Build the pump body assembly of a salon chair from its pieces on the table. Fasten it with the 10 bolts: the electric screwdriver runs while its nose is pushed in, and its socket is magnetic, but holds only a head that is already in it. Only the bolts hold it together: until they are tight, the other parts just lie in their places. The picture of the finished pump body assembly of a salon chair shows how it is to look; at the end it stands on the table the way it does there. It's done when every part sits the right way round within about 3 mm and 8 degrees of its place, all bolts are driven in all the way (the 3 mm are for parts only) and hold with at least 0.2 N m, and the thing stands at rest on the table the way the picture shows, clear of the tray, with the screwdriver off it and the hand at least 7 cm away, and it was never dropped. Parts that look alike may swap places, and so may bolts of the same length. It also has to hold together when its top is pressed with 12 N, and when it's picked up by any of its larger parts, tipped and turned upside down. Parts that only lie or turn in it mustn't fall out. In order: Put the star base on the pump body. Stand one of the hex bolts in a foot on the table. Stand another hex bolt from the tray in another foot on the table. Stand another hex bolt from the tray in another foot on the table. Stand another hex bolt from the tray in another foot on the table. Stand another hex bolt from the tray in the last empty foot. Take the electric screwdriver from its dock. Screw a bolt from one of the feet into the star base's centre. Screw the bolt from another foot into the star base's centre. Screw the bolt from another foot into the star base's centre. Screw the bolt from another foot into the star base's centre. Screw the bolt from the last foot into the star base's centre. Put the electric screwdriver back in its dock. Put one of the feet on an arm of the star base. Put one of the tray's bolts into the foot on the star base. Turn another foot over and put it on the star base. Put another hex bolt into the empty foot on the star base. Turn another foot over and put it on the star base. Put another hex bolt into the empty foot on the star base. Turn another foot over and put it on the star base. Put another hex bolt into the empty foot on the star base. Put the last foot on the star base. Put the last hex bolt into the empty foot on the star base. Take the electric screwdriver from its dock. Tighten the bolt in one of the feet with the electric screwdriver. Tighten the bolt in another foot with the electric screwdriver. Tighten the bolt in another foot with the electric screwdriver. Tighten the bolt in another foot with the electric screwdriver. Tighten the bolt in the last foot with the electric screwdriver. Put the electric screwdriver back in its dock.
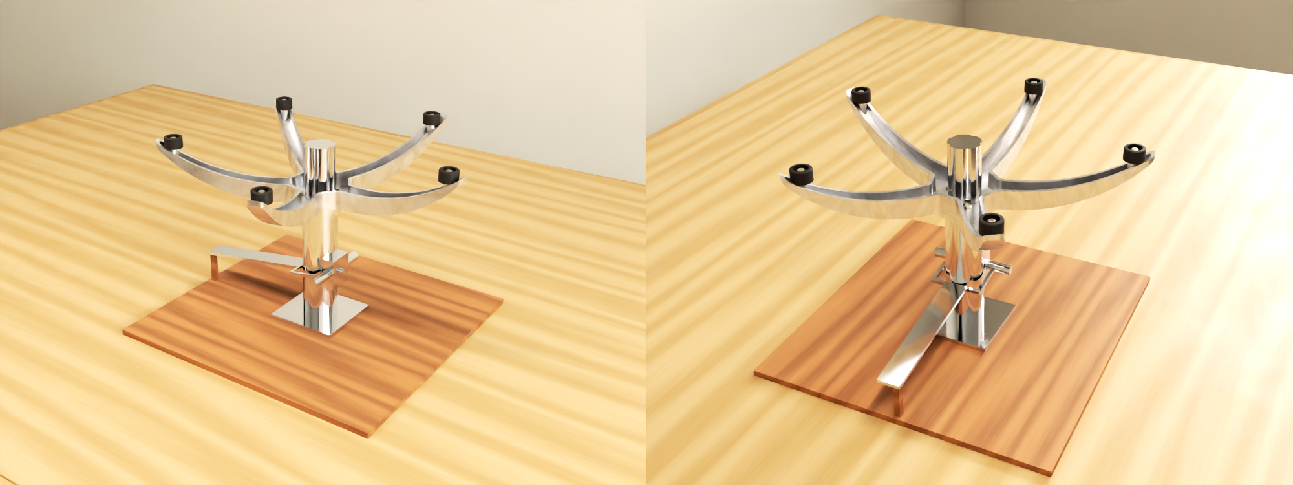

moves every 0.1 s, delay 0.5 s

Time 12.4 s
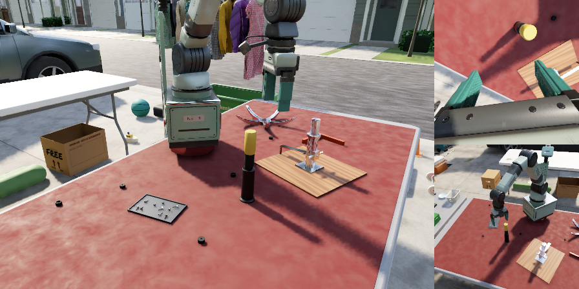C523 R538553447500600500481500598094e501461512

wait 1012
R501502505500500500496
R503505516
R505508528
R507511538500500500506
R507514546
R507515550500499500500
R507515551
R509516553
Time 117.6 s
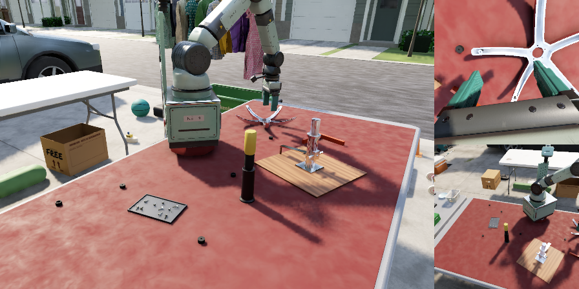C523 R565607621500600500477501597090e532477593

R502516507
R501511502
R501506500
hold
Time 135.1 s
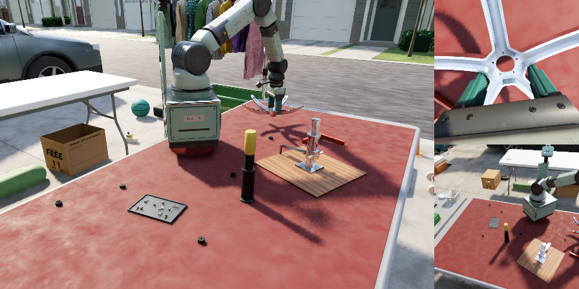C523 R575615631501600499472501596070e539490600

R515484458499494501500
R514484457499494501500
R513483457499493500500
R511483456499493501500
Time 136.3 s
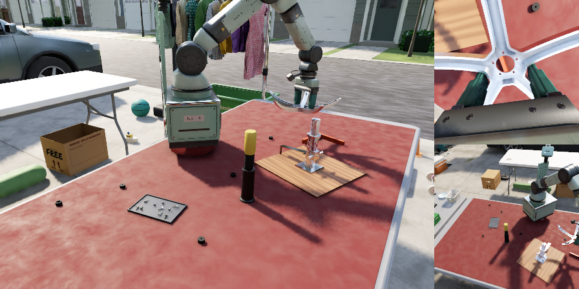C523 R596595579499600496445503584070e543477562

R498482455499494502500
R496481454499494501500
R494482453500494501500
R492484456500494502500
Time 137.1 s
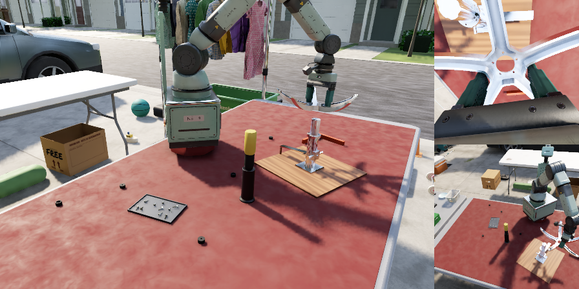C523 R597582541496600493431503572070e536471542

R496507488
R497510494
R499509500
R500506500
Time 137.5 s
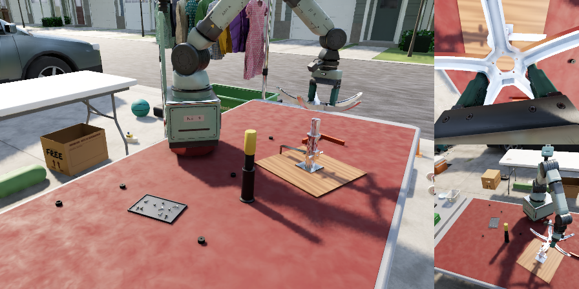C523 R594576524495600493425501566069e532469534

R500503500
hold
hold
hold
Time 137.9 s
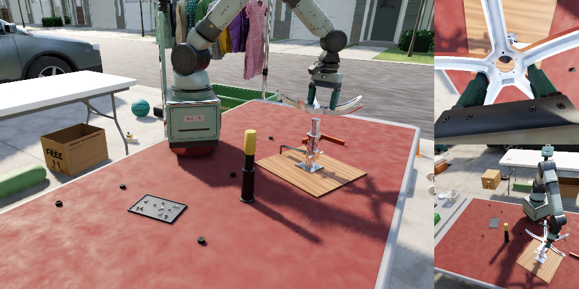C523 R592578518494600493423500564069e531470531

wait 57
R500500500
R499501500500499500500
R499502499
R499503499
R499505499
R499505499500499500500
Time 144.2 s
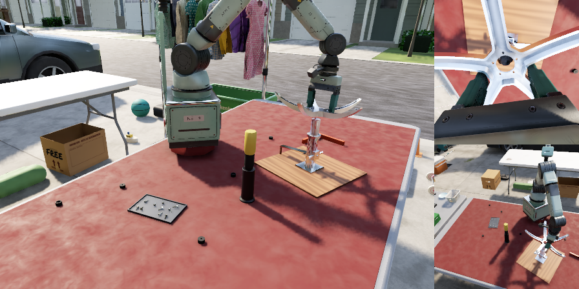C523 R592580518494600493423500564069e532471530

R499504499
R499503499
R500502499
R500502500
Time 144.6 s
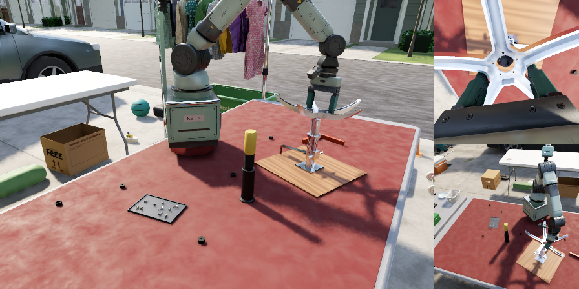C523 R591582518494600493423500563069e532471530

R500501500
R500501500
R501501500
R501501500
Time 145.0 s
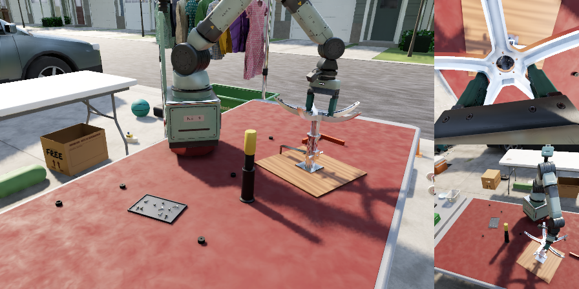C523 R591584517494600493422500563069e533472530

R500499500
hold
hold
hold
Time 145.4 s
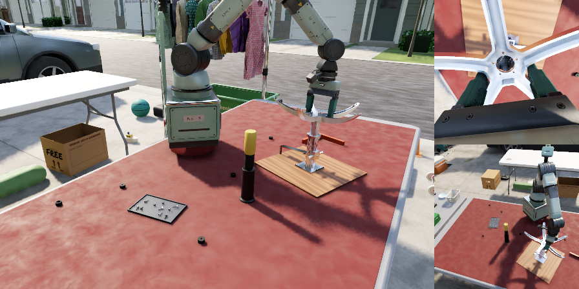C523 R591584517494600493422500563069e533472529

hold
hold
hold
hold
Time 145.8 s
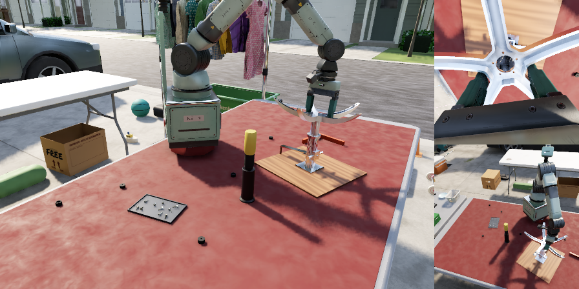C523 R591584517494600493422500563069e533472529

R500500500
hold
R500501499
hold
R499501499
hold
R499500498
hold
R499500499
R499500499499500501500
hold
R499500498
hold
R498501497
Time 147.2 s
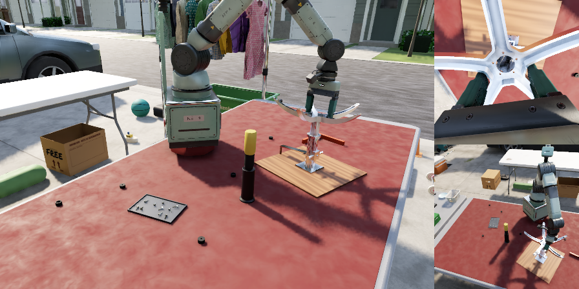C523 R591585517494600493422500563069e533472529

hold
hold
hold
hold
hold
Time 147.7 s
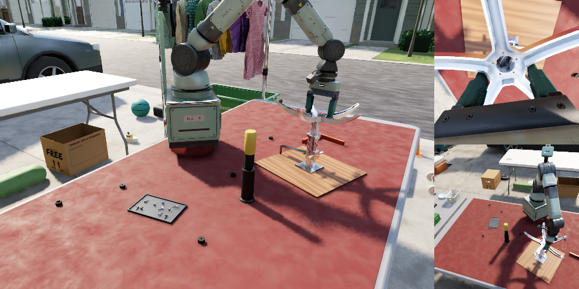C523 R591585517494600493422500563069e534473529

hold
Re501499505
R498499497501500499500
R498499498503500497500
R498500498503500497500
R498501498503500498500
R498502498502500498500
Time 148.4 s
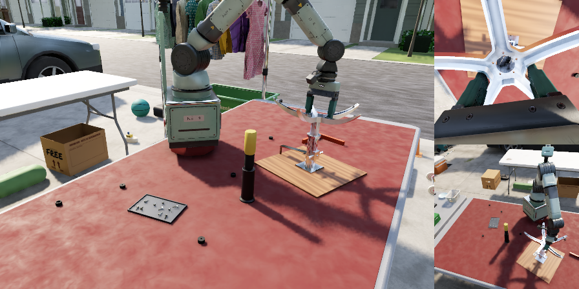C523 R591585517494600493422500563069e534473529

R498503498
R498504498500500500500
R498506498
R498506498
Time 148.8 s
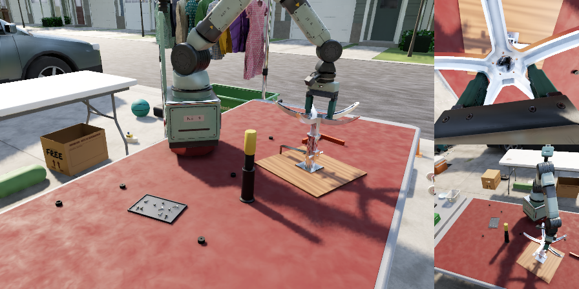C523 R591585517499600498422500562069e532472528

R498505498
R498505498
R499506497
R499506497
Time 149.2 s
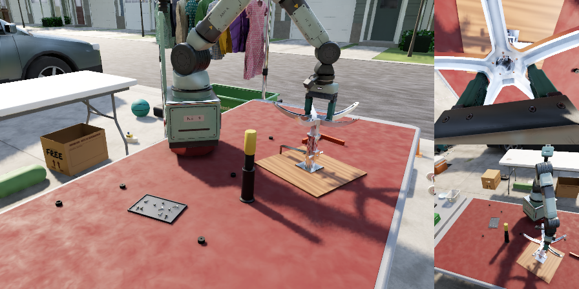C523 R591587517501600500422501562069e531472526

R498506498
R498505498
R499505498
R499506498
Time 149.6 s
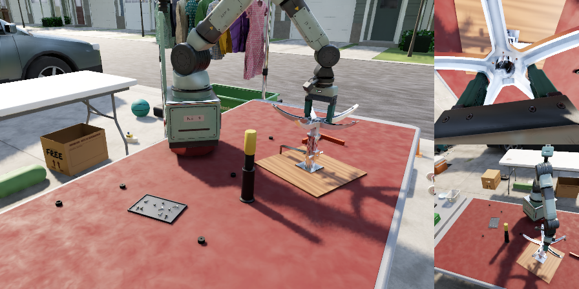C523 R591589517501600500422501562069e532473525

R499506498
R498505498
R498505498
R498506498
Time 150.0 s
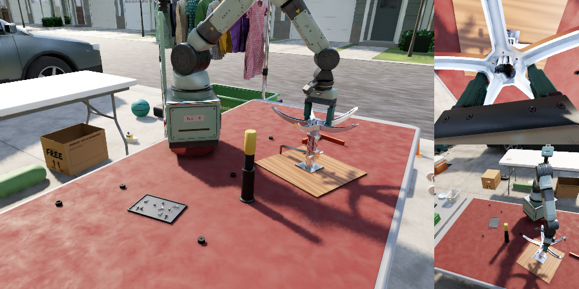C523 R591591517501600500422500562069e534474525

R498506498
R498505498
R498505498
R498505498
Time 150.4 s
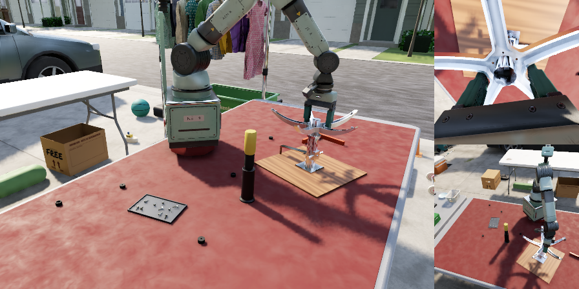C523 R591594517501600500422500562069e535475525

R498505498
R498504498
R498503498
hold
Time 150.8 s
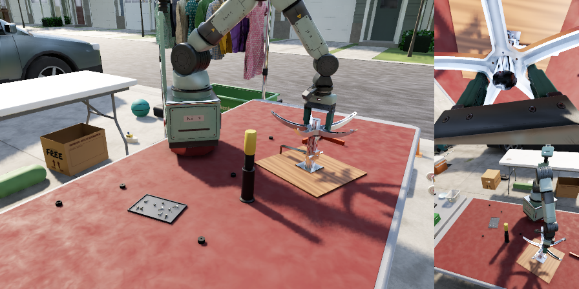C523 R591596517501600500422501562069e536477524

R498502498
hold
R499501498
hold
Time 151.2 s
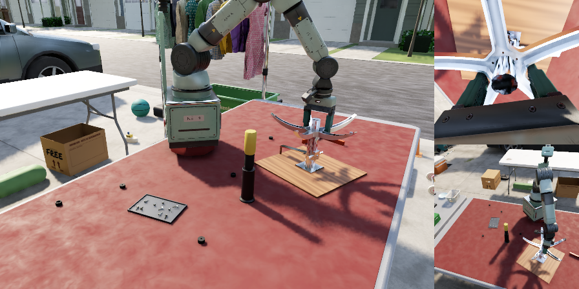C523 R591598517501600500422501562069e537478524

hold
hold
hold
hold
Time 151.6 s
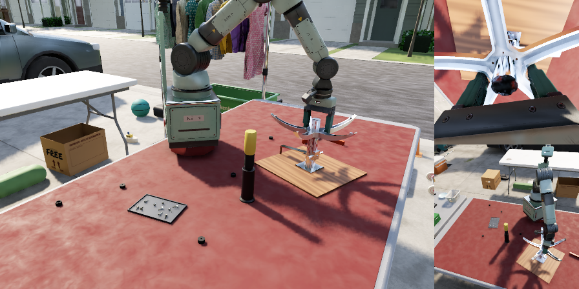C523 R591598517501600500422500562069e537478524

hold
hold
hold
hold
hold
hold
hold
hold
hold
hold
hold
hold
hold
hold
hold
hold
hold
hold
hold
hold
hold
hold
hold
hold
hold
hold
hold
hold
hold
hold
hold
hold
hold
hold
hold
hold
hold
hold
hold
hold
hold
hold
hold
R499501499
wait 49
R499501500500500500518
hold
hold
hold
R500500500
hold
hold
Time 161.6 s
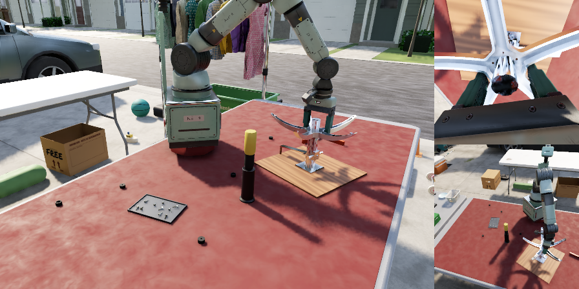C523 R591598517500600500422500563069e537478524

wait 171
R500496500
R499490499
R499483499
R499479499
R500477500
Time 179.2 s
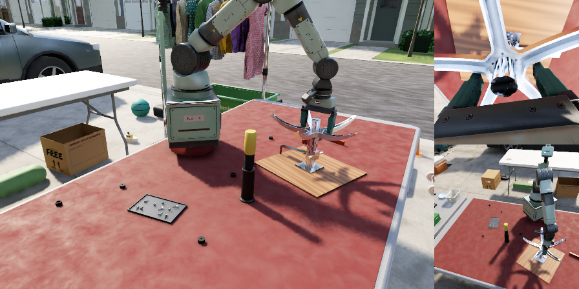C523 R590599517500600500422500563087e537478524

R501475500
R501472500
R500469500
R500466501
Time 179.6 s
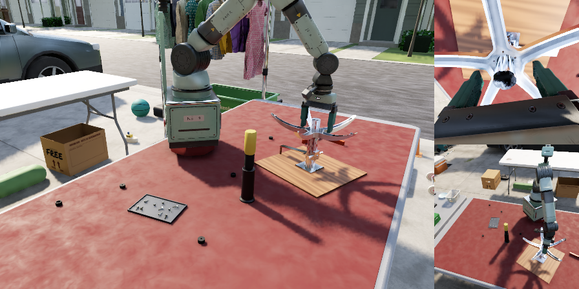C523 R590594516500600500422500562087e535476525

R501462501
R501458500
R501455500
R501455501
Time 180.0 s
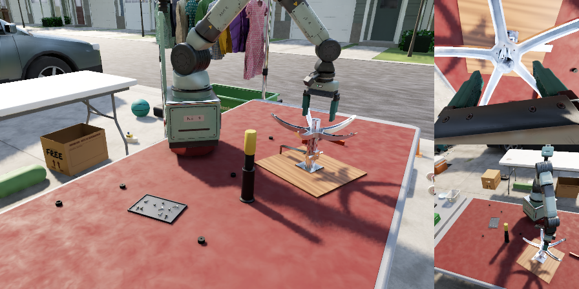C523 R590583516500600500422500563087e530471526

R501454500
R501453500
R501455500
R500458500
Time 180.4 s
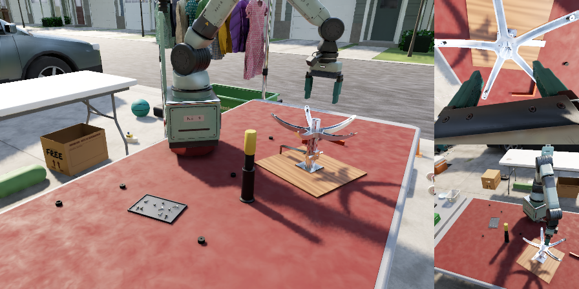C523 R590566516500600500422500563087e523465529

R499464500
R499472501
R499481500
R499490500
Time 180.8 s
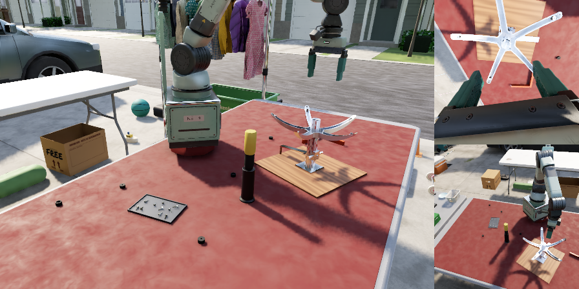C523 R591547517500600500422500563087e517460533

hold
hold
hold
hold
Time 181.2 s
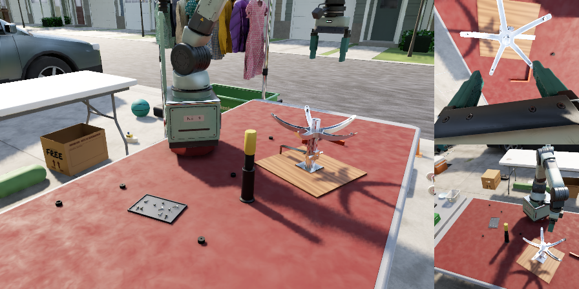C523 R591533517500600500422500563087e513457535

hold
R500502496500502500500
R498507487500508500500
R495515475500515500500
R490524463501522500500e501505483
R484531452502530500500
R476538441502537500500e498509472
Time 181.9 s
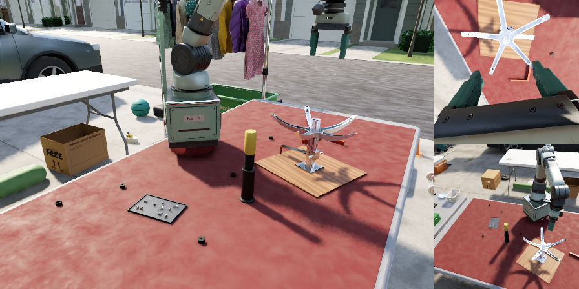C523 R590531517500600500422500563087e512457535

R468544433501544500500e495511467
R458549430501548499500
R445554426501554500500e488513461
R433556428502557500500e482515458
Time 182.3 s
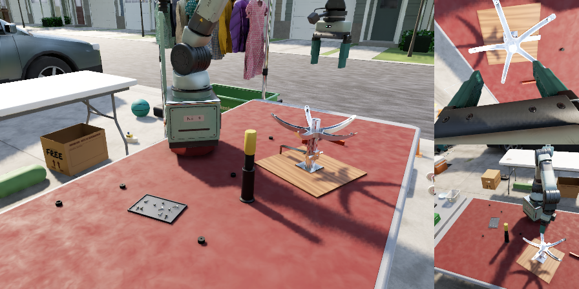C523 R588539505500600501440499580087e513458532

R421558433502560500500e477517457
R411560440501562501500e472518459
R406558452501562501500e468518461
R401556463501561501500e463519465
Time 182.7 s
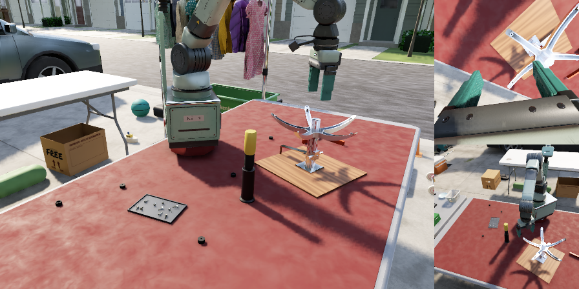C523 R573558477502600503500497600087e512463519

R398554474500561502500e460519468
R403548487500557502500e459518473
R410543498500552502500e459517479
R415539505500549502500e460517482
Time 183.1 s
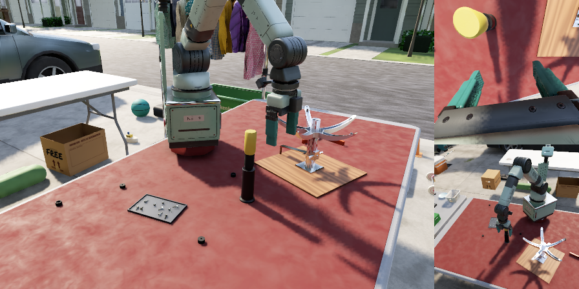C523 R541582450504600503576495565087e503470501

R430532511500542502500
R440526514500535502500e470513491
R451522515500529502500
R464516512500522501500e479508496
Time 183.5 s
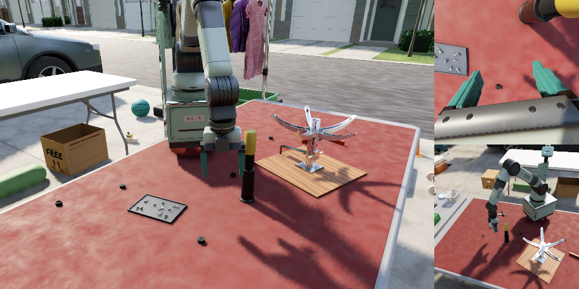C523 R499603440503600501599497485087e487478487

R478510508500514501500
R490504504500506501500
hold
hold
